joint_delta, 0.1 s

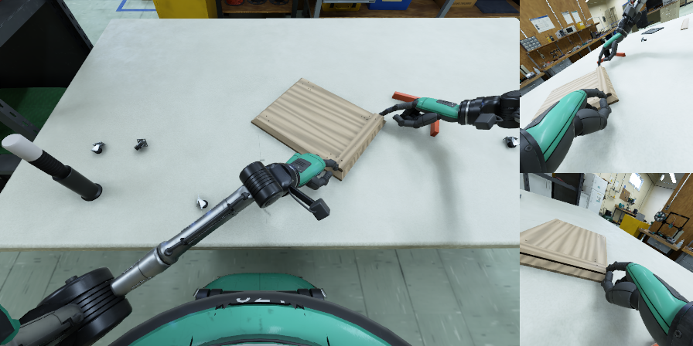R joints 71 60 -90 50 -22 54 103, 563 -402 12, 1 38 -92, 80 55 23, 0, tips 32 78 94, 29 109 121, 5 41 64, -10 38 58, -22 37 55. L joints 19 13 -53 110 13 -53 24, 381 -143 11, 2 -36 -93, -78 58 -24, 0, tips 32 -78 94, 29 -110 121, 5 -40 64, -10 -37 59, -22 -38 54. Torso joints 229. Base. Head 0 52. Camera 134 0 503, 50 0 -87, 0 -100 0

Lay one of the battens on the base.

R500500500500499502498500i502499500m500499501r500500500l500500500 L501499500499501500500500t500500500i501497499m500500500r500500500l500500501 B500500500
